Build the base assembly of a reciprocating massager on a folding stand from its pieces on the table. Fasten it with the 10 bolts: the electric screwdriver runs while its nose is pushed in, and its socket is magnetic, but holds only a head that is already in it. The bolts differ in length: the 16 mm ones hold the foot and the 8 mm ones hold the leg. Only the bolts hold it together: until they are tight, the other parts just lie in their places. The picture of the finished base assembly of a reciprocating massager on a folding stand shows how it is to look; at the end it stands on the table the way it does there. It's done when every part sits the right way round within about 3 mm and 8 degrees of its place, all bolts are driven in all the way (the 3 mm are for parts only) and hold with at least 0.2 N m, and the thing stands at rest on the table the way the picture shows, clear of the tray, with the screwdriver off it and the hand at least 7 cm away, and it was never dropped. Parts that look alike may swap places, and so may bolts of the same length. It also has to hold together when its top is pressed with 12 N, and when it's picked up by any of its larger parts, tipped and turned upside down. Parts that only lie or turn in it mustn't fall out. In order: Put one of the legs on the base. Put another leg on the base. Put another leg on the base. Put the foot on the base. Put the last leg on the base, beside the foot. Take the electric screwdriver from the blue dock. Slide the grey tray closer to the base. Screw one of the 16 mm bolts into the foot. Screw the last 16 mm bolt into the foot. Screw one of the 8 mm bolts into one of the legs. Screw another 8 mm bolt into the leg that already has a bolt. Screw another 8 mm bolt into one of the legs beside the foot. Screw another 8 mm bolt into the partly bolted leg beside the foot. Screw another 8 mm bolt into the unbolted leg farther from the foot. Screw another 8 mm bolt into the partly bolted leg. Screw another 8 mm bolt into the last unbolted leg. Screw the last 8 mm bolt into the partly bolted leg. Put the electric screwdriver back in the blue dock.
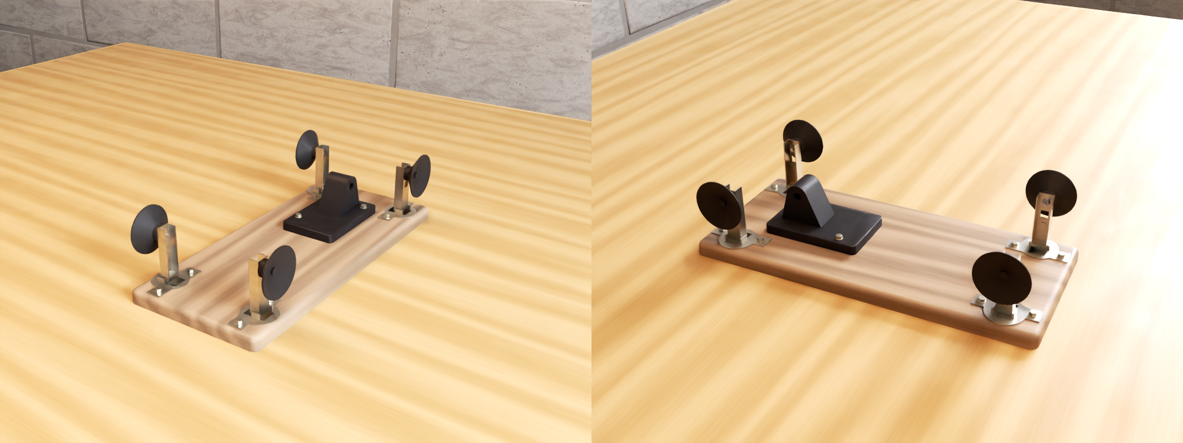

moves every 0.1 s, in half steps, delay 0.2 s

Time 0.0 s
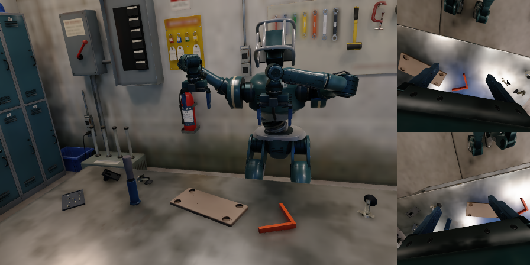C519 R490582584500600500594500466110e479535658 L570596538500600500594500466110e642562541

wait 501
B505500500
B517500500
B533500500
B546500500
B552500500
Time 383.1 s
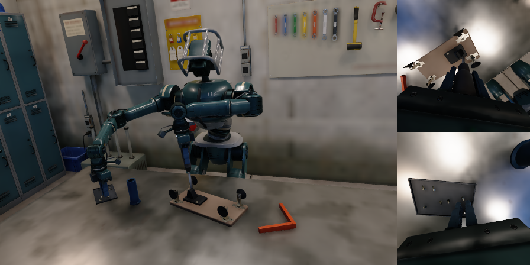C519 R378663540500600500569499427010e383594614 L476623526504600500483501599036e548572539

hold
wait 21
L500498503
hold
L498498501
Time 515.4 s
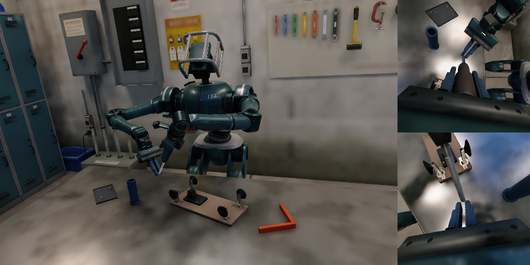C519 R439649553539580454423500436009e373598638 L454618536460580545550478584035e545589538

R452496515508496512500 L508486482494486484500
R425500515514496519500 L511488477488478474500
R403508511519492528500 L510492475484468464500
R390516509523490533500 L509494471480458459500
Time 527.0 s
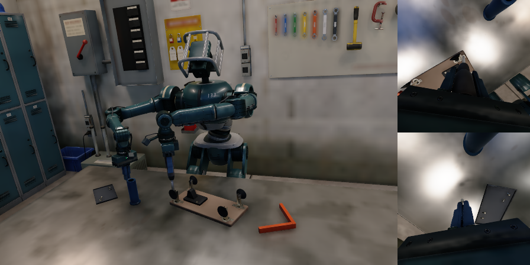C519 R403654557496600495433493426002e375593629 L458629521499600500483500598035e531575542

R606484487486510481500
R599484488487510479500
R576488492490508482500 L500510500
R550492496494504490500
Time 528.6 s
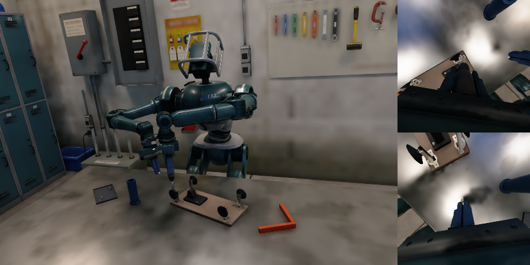C519 R439648553519595477423499436002e378596622 L458630521499600499483500598035e531576542

hold
L499512498
hold
hold
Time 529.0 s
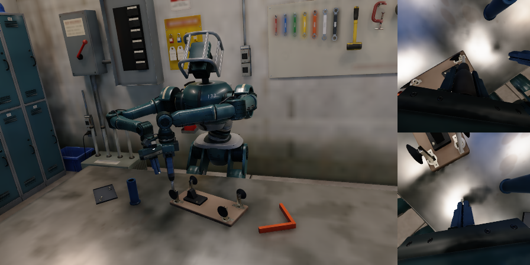C519 R439648553519595477423499436002e378596622 L458630521499600499483500598035e531576542

hold
L500510500
hold
hold
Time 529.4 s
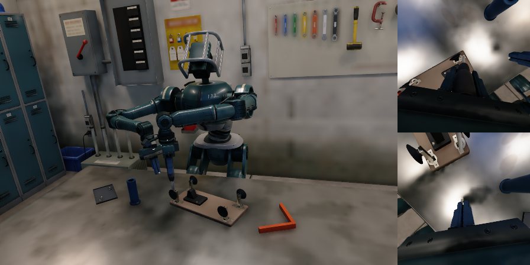C519 R439648553519595477423499436002e378596622 L458630521499600500482500598035e531576542

hold
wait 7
L506504498500500506500
L514498498499500511500
L524498497502500520500
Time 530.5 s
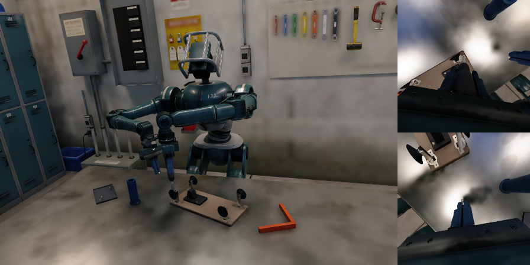C519 R438648553519595477423499436002e378596622 L458630521498600499483500598035e531576542

L534502497503502527500
L541504496502502533500
L544506496502500536500
L541508496502500533500
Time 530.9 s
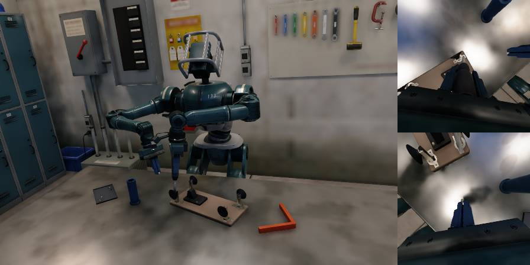C519 R438648553519595477423499436002e378596622 L464630521481598501484496599035e545578539

L537508497502500530500
R500500500 L528508499501500523500
L520504498502500517500
L511494498
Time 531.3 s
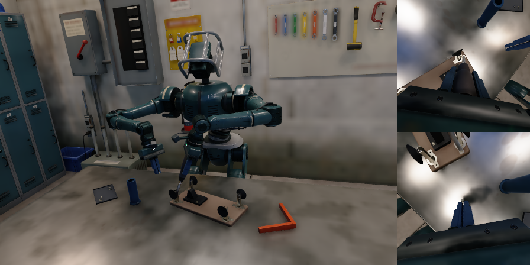C519 R438648553519595477423499436002e378596622 L473632520457590503485490598035e567585539

L507484499
L504466505504498502500
L498452510511494501500
L483446520526484496500
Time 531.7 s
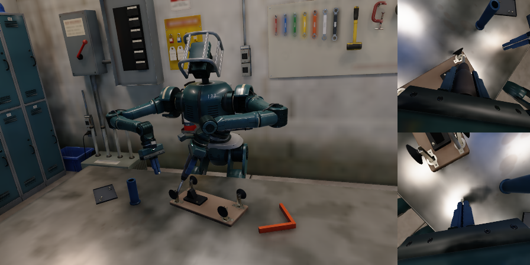C519 R438648553519595477423499436002e378596622 L475630520453588504486488598035e573587540

L464446532543476491500
L446454542558468484500
L433462545565462480500
L436474545558466478500
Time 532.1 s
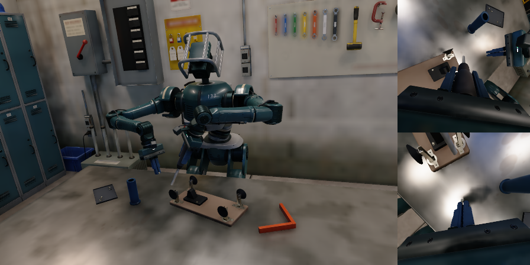C519 R439648553518595477423499436002e378596622 L470619525455587519471465589035e568583539

L449488539544474483500
L469498525525484489500
L484506512512494495500
hold
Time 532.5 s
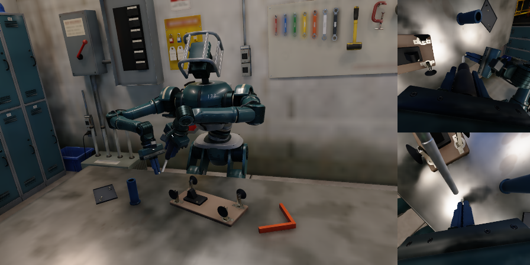C519 R438648553519595477423499436002e378596622 L457614534460581543446441561035e550581538

hold
L500498500
hold
hold
hold
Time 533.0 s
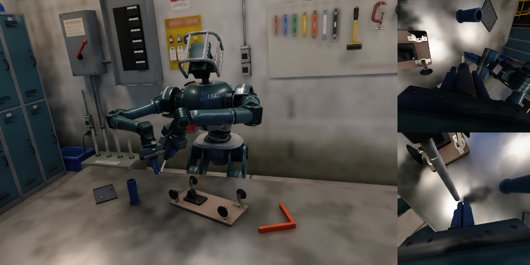C519 R439648553519595477423499436002e378596622 L456615535460580545445440558035e547582538

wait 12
L496500498
L492500497
L492504497
R500498500 L493506498
L494506500
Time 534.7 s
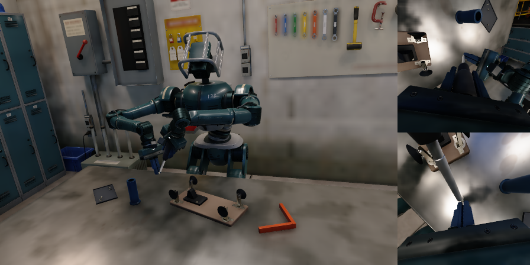C519 R438648553519595477423499436002e378596622 L455616534460580545445440558035e546582538

hold
L500502503
L500502503
hold
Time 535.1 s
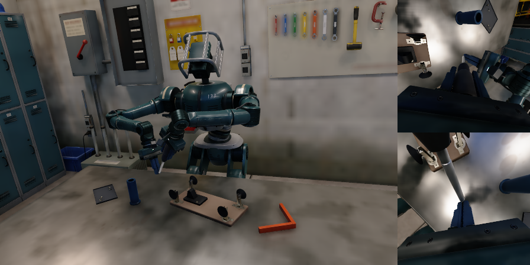C519 R438648553519595477423499436002e378596622 L454617534460580545445440558035e545583538

L500500500
hold
L500500503
L500500503494514508500
L498500501483534520500
L498500501474554531500
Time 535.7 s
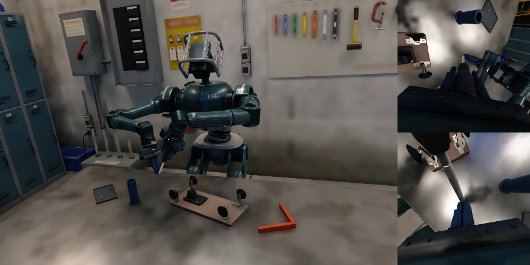C519 R438648553518596477423499436002e378596622 L454618535460580545445440558035e545583538

L498498501465570539500
L501496502462578544500
L501498502460580546500e500510500
L501498502466570540500
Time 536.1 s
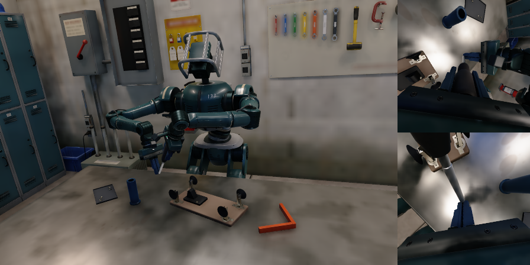C519 R439648553519595477423499436002e378596622 L453618535460580545485447583035e544586538

L500498500472556532500
L500498500483534520500
L500498500494514508500
L500498500497502503500
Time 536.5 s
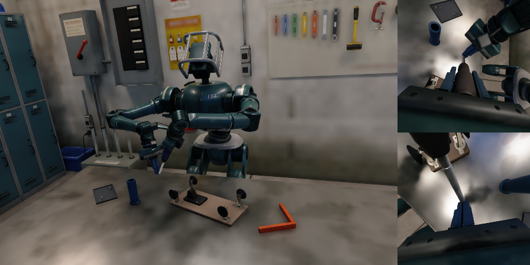C519 R439648553519595477423499436002e378596622 L453617535460580545544474586035e544588538

hold
hold
L500498500
L500498500500500500500
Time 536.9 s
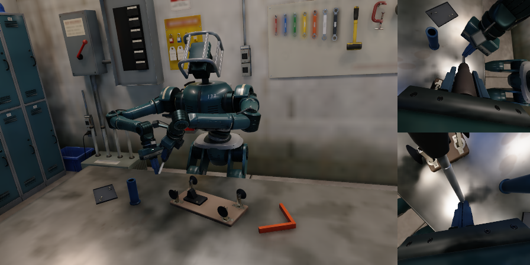C519 R438648553518595477423499436000e378596622 L453617535460580544550479584035e544588538

hold
hold
hold
hold
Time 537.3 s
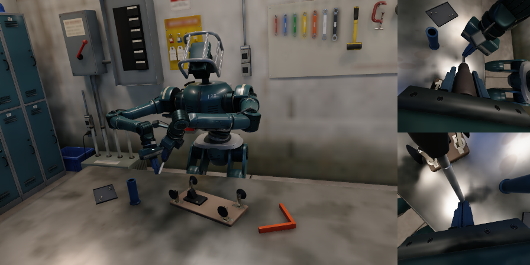C519 R438648553519595477423499436001e378596622 L453617535460580544550478584035e544588538

L500498500508482491500
L498498501523454475500
L500498500534432462500
L500498500540424457500
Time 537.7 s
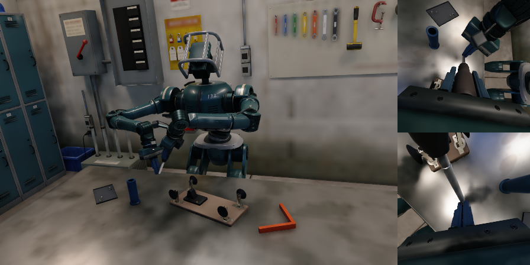C519 R438648553518595477423499436001e378596622 L453617535460580544545475586035e544588538

L501500502541422456500
L503502500541420456500
L503502500534434462500
L502500499523458475500
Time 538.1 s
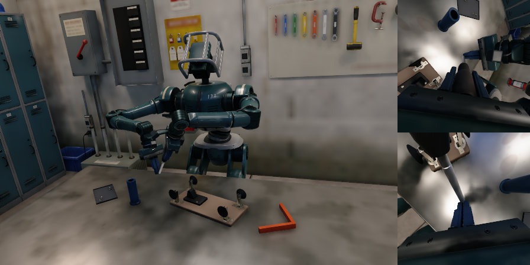C519 R439648553519596477423499436002e378596622 L454618535460580544483446582035e545585538

L500500500505496496500
L498500501482538521500
L498498501468566536500
L497498503463578543500
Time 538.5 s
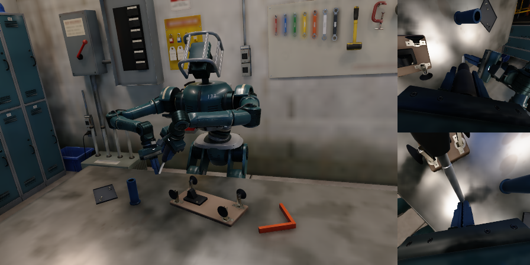C519 R439648553519595477423499436002e378596622 L454618535460580545451440563035e545584538

L498498504462578544500e496508501
Re498500501 L500498506463576543500
L501496504468564536500
R502496499499500498500 L500496503478546527500
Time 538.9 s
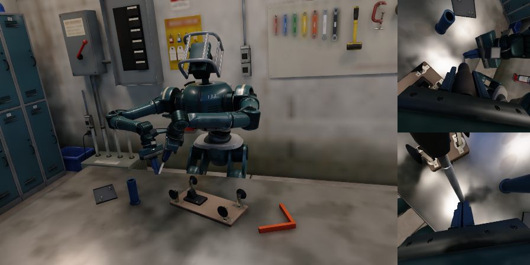C519 R438648553518596477423499436002e378597622 L453618535460580544510456589035e544586538

L501504502489526515500
L500500500495510507500
R500498500
L498500501
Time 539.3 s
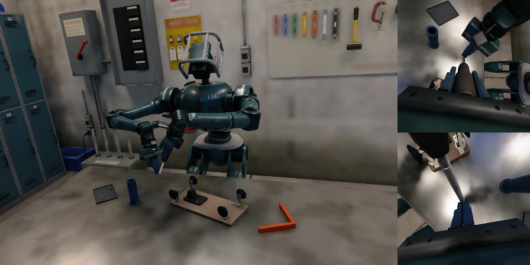C519 R439648553519595477423500436001e378597622 L453617536460580544549478584035e545587538

hold
hold
hold
hold
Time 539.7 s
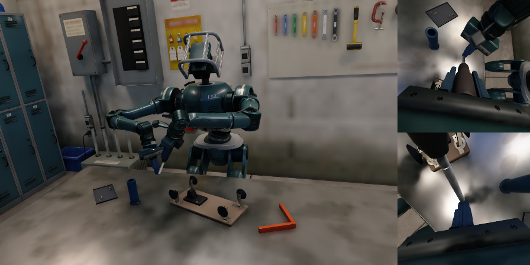C519 R438648553519595477423500436000e378597622 L453617536460580544550479584035e545587538

hold
hold
hold
hold
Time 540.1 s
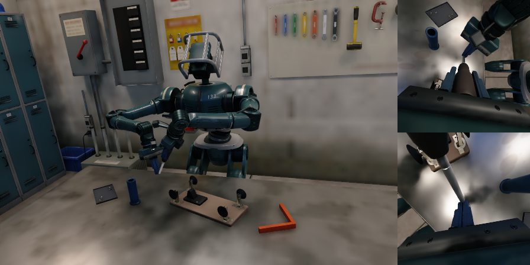C519 R438648553519595477423500436000e378597622 L453617536460580544550479584035e545587538

hold
hold
hold
hold
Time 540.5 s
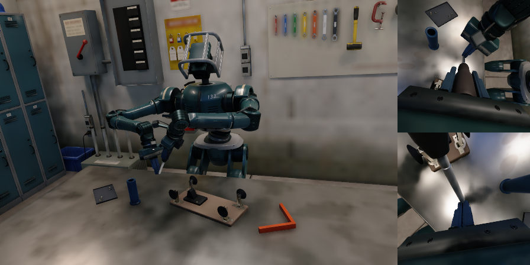C519 R439648553519595477423499436000e378597622 L453617536460580544550478584035e545587538

hold
hold
hold
hold
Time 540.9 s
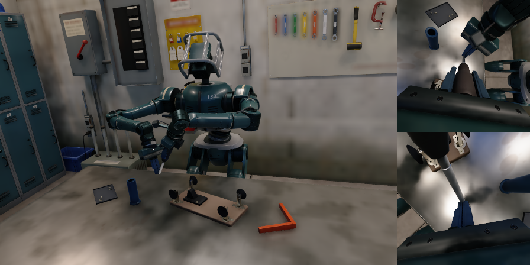C519 R439648553519595477423500436000e378597622 L453617536460580544550478584035e545587538

hold
hold
hold
hold
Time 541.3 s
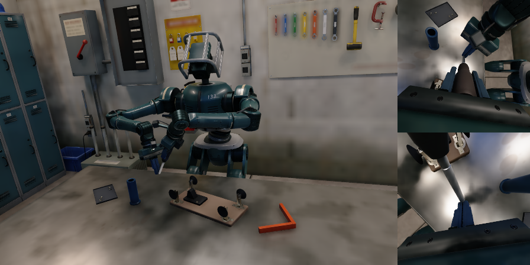C519 R438648553519595477423499436000e378597622 L453617536460580544550479584035e545587538

hold
hold
hold
hold
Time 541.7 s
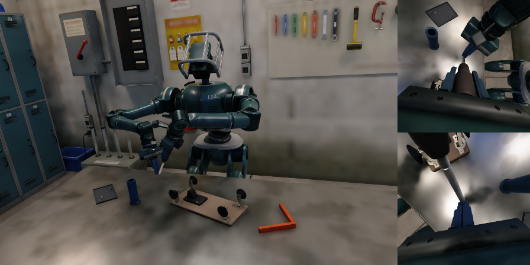C519 R438648553519595477423499436001e378597622 L453617536460580544550479584035e545587538

hold
hold
hold
hold
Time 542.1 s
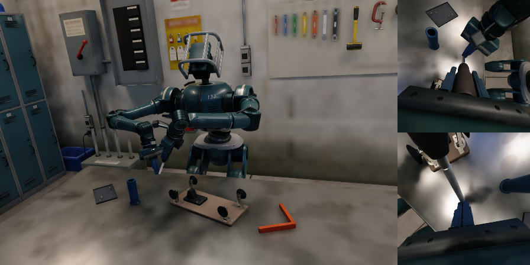C519 R439648553519595477423499436001e378597622 L453617536460580544550478584035e545587538

hold
R500500500500500500514
R500500500500500500509
R500500500
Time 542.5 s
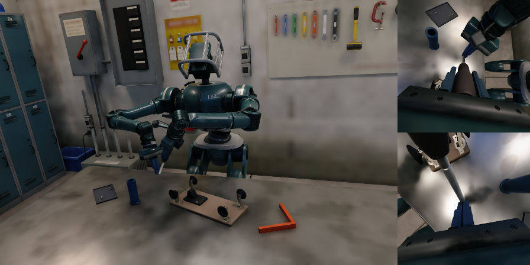C519 R438648553519595477423500436001e378597622 L453617536460580544550479584035e545587538

hold
hold
hold
hold
R494498502500502500500 L505494496500500497500
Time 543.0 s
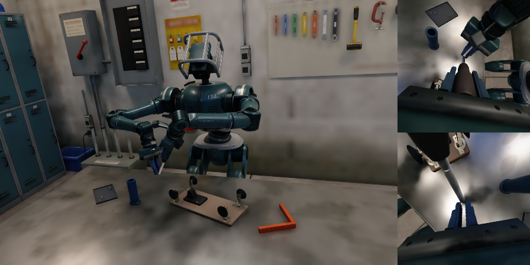C519 R439648553519595477423500436010e378597622 L453618536460580544550479584035e545587538

R487494506502506499505 L508488491499498496500
R464492510506518498500 L515478481495488488500
R438496512511534498500 L523470469490478477500
R416506510519552497497 L527462461485470468500
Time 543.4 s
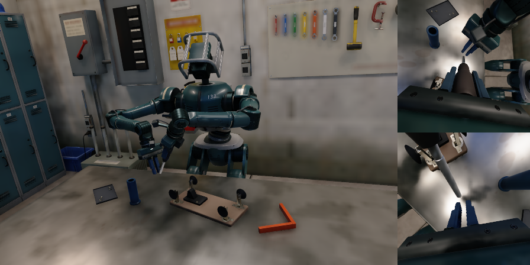C519 R436647554519595477421501439015e377596624 L454616534462582543548478585035e544586538

R405518507521566497500 L527458458481462461500
R396524503521572497500 L528456456477456459500
R389524504520574498500 L528456456473454460500
R391520506520574501500e496492517 L528470459474458467500
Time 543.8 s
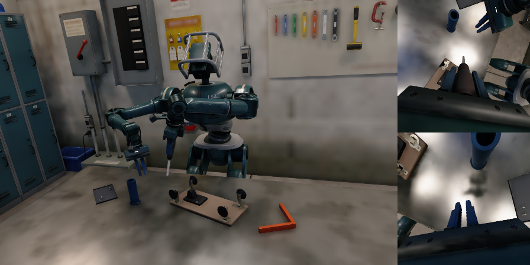C519 R417649555513598484403509478012e374596630 L461608525477594524518480596035e543575540

R395518507517574504500 L524492463478466474500e482476510
R396518503515572505500e498496501 L519522473484476482500
R395520502515572505500 L512548484492488491500
R412518497511560506500 L506556492497496497500
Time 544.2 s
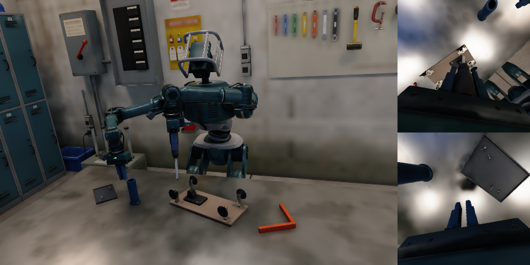C519 R393654557505600493407507535012e373595634 L466604517496600502487497599035e538564543

R438530499508544506500 L506560498
R462530499504526505500 L503556500500500500500
R484524500501510502500 L502554499
R498512501 L500542500
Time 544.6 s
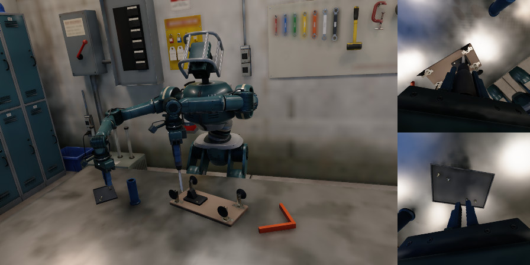C519 R375660557500600500429500570012e374596632 L468617515498600500483500599035e539569541

R500504500498500501500 L497526500
L498512501
hold
L500498500
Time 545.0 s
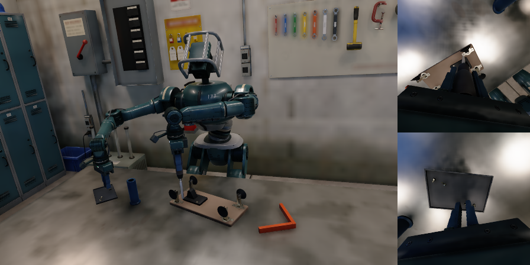C519 R374662557500600500430500572012e374597632 L468625515498600500483500599035e540574540

hold
L500498500
hold
hold
hold
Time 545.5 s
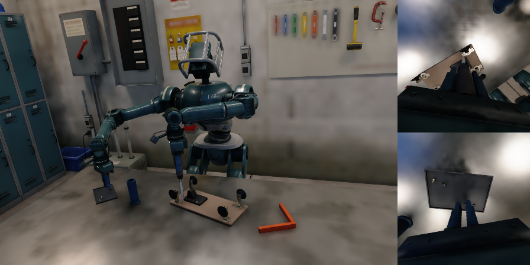C519 R374662557500600500430500572012e374597632 L468625515498600500483500599035e540574540

hold
hold
hold
hold
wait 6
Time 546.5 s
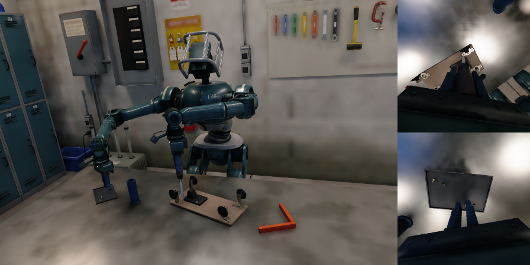C519 R374662557500600500430500572012e374597632 L468625515498600500483500599035e540574540

hold
hold
hold
hold
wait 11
